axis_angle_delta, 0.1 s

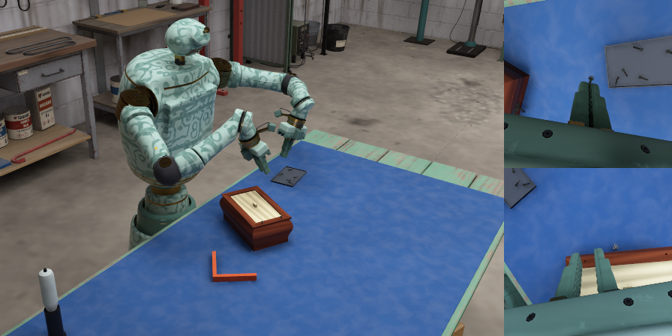R 503 -45 186, 22 36 -90, 92 -38 8, 18. L 449 185 139, -16 -27 -95, 27 91 -31, 2. Base. Camera 1428 -1550 1087, -48 75 -45, 83 55 2

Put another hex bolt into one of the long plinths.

right position: -3.6 2.7 0.1; rotation: 0.84 -0.06 -0.54 8.4
left position: 0.2 -2.7 0.2; rotation: -0.15 0.46 0.87 14.3; gripper: 0.4
base: 0.0 0.0 0.0
